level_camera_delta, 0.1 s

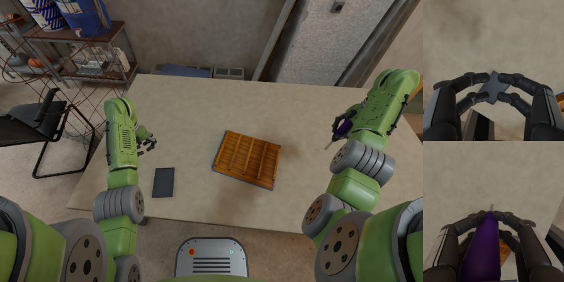R 538 587 426, -2 100 -1, 0 -1 -100, 8, tips 19 -19 145, 18 5 145, -18 5 145, -18 -20 145. L -299 675 405, 0 100 0, 82 0 57, 12, tips 19 14 131, 18 -14 131, -18 -14 131, -18 14 131. Base. Head 0 56. Camera 1586, 0 83 56, 100 0 0

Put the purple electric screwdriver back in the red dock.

R502499500500500500492t497515494i503475483m503477486r504526488 L502499500500500500499t500499501i500500500m500500500r500500500 B487455471
